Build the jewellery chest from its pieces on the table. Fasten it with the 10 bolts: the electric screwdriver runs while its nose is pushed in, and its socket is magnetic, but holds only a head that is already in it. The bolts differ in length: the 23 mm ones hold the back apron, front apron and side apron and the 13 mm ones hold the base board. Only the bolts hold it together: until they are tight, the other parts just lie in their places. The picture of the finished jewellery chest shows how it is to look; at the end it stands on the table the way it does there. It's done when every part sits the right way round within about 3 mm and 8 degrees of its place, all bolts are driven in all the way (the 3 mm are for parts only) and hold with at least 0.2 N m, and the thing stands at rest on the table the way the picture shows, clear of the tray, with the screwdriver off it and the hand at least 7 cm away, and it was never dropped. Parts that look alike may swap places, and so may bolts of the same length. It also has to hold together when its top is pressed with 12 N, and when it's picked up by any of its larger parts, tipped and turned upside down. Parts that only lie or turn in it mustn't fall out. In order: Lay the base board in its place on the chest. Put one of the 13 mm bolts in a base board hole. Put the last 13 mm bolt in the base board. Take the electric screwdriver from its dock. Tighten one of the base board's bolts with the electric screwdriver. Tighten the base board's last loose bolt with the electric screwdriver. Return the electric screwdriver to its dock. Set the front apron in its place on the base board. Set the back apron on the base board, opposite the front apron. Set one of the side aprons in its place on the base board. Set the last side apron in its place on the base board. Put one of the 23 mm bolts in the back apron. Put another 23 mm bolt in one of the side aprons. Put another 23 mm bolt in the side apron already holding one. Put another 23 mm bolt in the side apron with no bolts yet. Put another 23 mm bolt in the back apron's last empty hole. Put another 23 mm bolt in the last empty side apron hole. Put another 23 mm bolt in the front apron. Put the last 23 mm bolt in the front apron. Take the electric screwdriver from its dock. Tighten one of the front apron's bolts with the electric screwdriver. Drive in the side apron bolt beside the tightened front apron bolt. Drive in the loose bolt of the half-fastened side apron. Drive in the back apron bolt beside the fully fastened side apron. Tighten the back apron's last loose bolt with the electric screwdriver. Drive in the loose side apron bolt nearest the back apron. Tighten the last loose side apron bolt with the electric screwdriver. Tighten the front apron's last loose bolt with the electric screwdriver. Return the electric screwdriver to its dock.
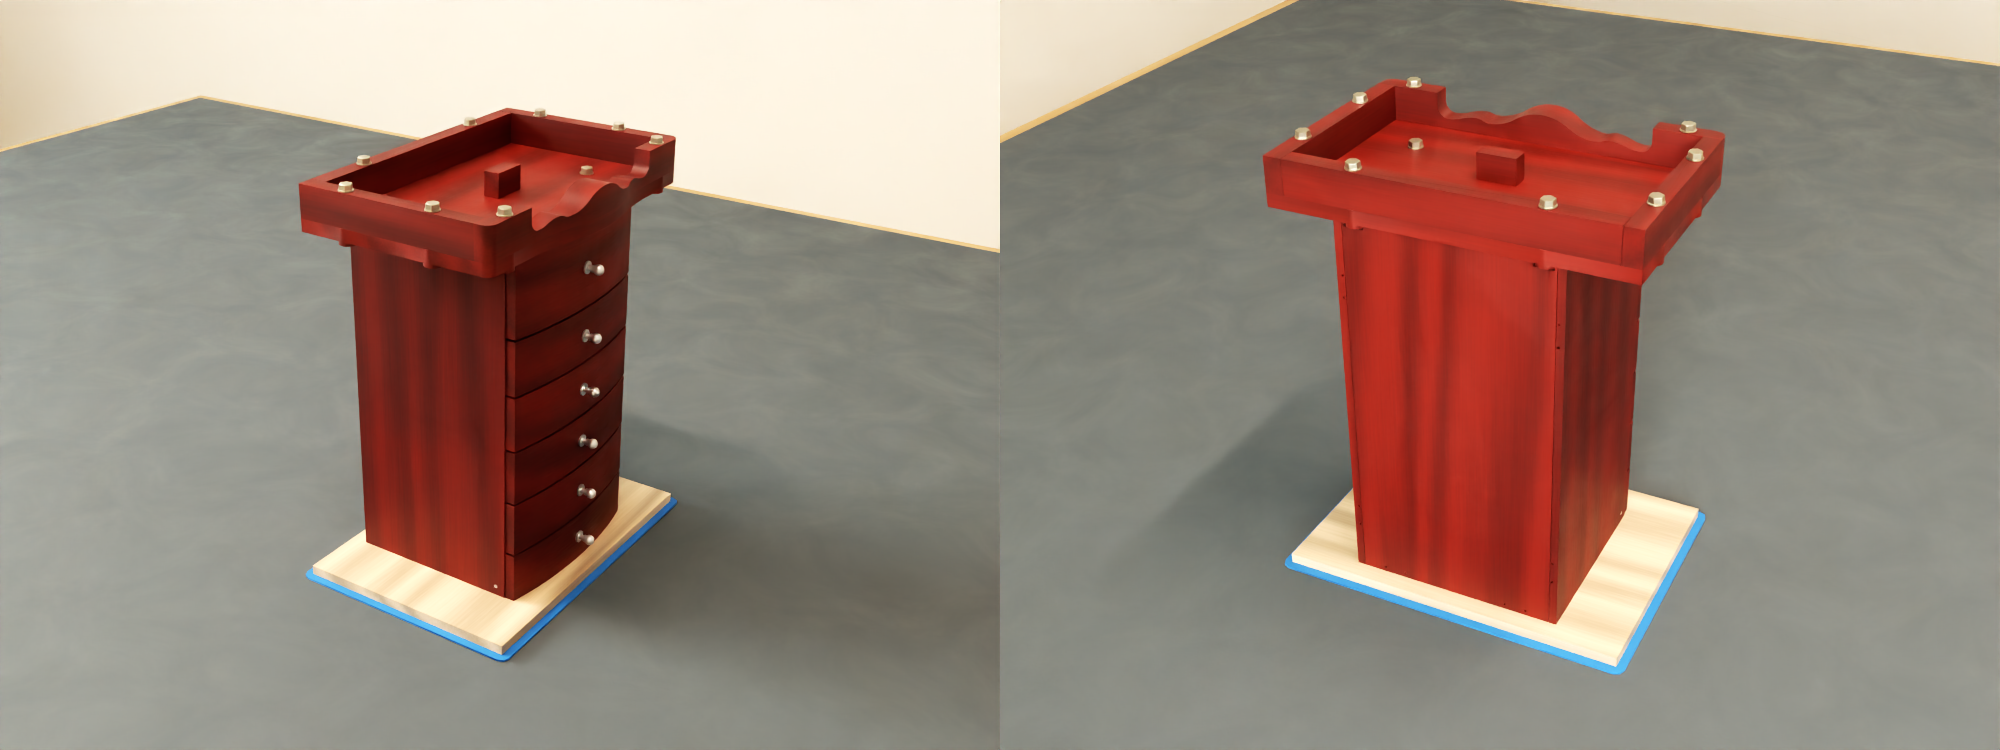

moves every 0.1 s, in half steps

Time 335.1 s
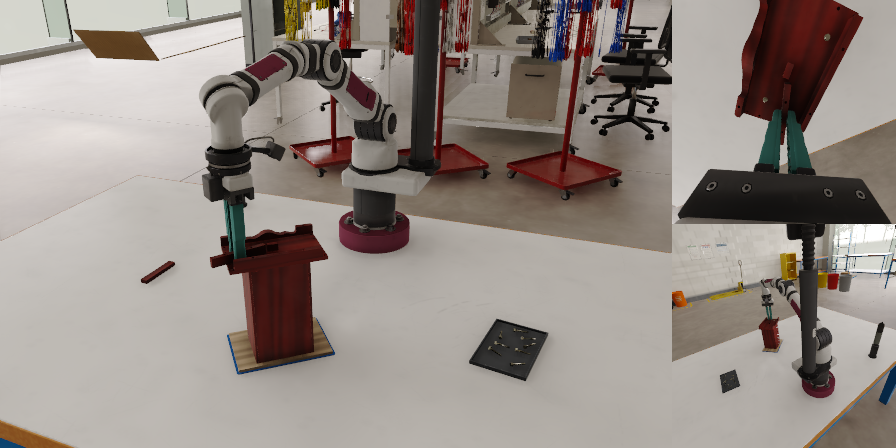C524 R457613473499600501552501415007

R500488500500498500500
R504474500500496500500
R514460504500486500500
R527452509500472500500
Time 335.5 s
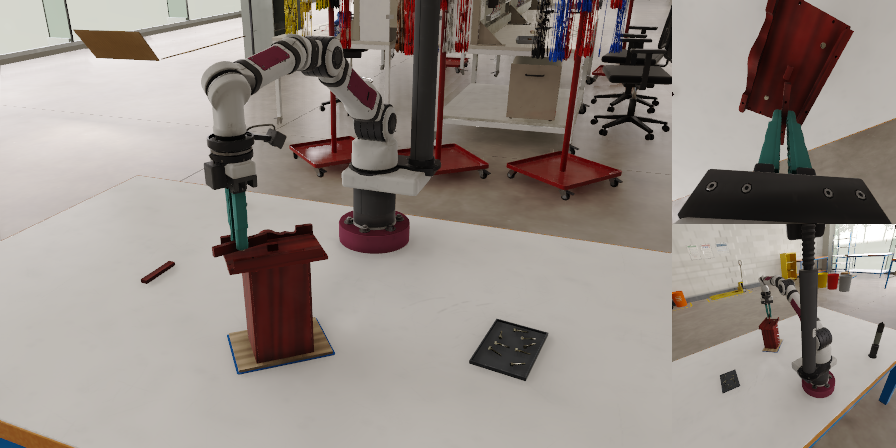C524 R459607474499600500558501419007

R543458515500452500500
R554470518502440502500
R560482521502434500500
R562490521502430498500
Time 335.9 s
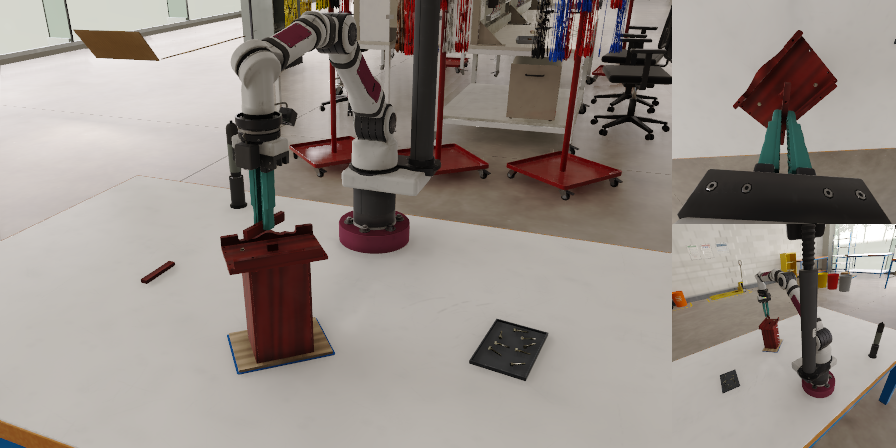C524 R470601478498600500586502450007

R562500523502430498500
R562506523502432498500
R558512521502436498500
R554514518502440498500
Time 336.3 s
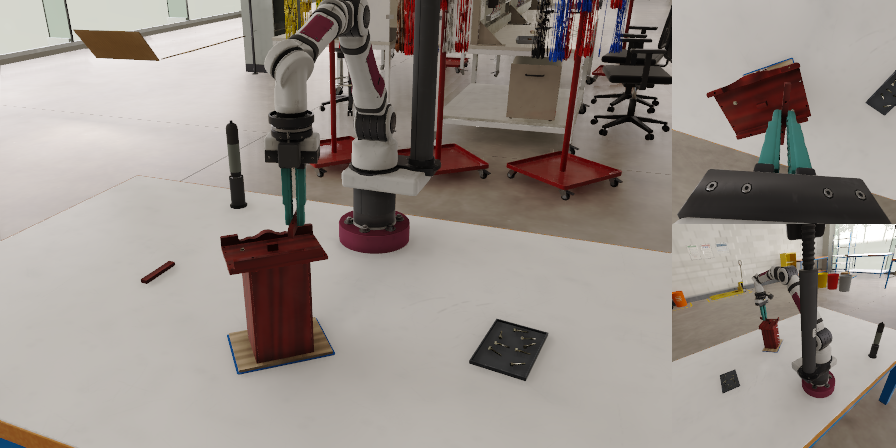C524 R482603482498600500600502495007

R549514515500446498500
R543514515500454498500
R531518513500466498500
R519522510500476498500
